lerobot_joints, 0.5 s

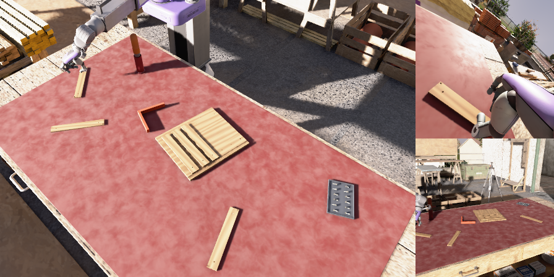R joints -18 94 249 -32 -79 65, 826 167 64, -2 2 -100, 71 -71 -3, 24, tips 16 18 106, 16 78 105, 6 36 87, -9 32 78, -19 32 71. Torso joints 480. Base. Camera 1377 1483 1092, -48 -41 -77, -64 77 0
{"j1.pos": -18.3, "j2.pos": 93.8, "j3.pos": 249.5, "j4.pos": -31.6, "j5.pos": -78.5, "j6.pos": 65.3, "grip.pos": 26, "thumb_x.pos": 16.0, "thumb_y.pos": 18.4, "thumb_z.pos": 106.1, "index_x.pos": 16.4, "index_y.pos": 78.3, "index_z.pos": 104.9, "middle_x.pos": 6.5, "middle_y.pos": 36.4, "middle_z.pos": 86.7, "ring_x.pos": -8.5, "ring_y.pos": 31.5, "ring_z.pos": 78.3, "little_x.pos": -18.5, "little_y.pos": 32.0, "little_z.pos": 70.7, "t1.pos": 480.0, "forward.pos": 0.0, "left.pos": 0.0, "turn_left.pos": 0.0}

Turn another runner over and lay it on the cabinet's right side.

{"j1.pos": -18.8, "j2.pos": 91.4, "j3.pos": 243.7, "j4.pos": -31.9, "j5.pos": -76.5, "j6.pos": 67.0, "grip.pos": 26, "thumb_x.pos": 16.0, "thumb_y.pos": 18.2, "thumb_z.pos": 106.1, "index_x.pos": 15.7, "index_y.pos": 78.2, "index_z.pos": 104.9, "middle_x.pos": 5.7, "middle_y.pos": 35.6, "middle_z.pos": 86.4, "ring_x.pos": -8.7, "ring_y.pos": 31.6, "ring_z.pos": 78.2, "little_x.pos": -18.3, "little_y.pos": 32.1, "little_z.pos": 71.0, "t1.pos": 480.0, "forward.pos": -0.1, "left.pos": -0.1, "turn_left.pos": 0.0}
